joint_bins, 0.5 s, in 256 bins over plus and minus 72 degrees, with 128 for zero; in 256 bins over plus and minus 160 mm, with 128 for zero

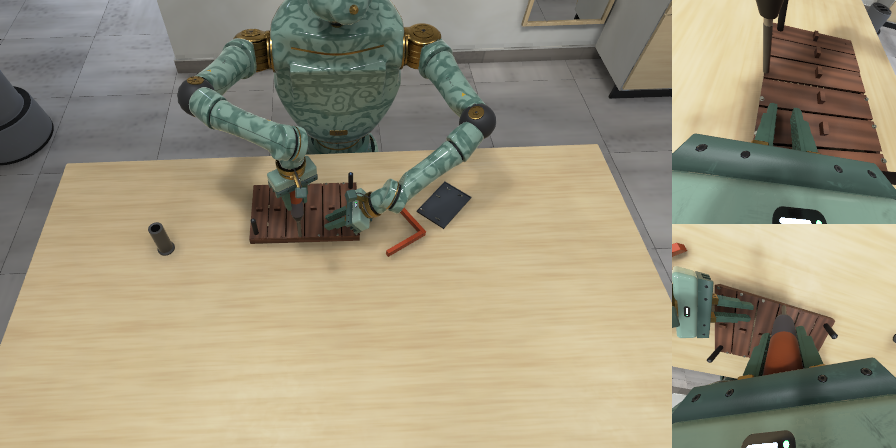R joints 122 25 -97 83 -112 112 -9, 580 -118 187, 0 0 -100, 50 -87 0, 34. L joints 103 26 -110 88 -47 37 -81, 548 -33 48, -6 -80 -60, -100 8 0, 20. Torso joints 185. Base. Camera 1361 -21 1190, -58 0 -82, 2 100 -1

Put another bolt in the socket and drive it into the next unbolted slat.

129 128 128 128 128 129 128 0 128 128 128 128 128 128 128 47 128 128 128 128
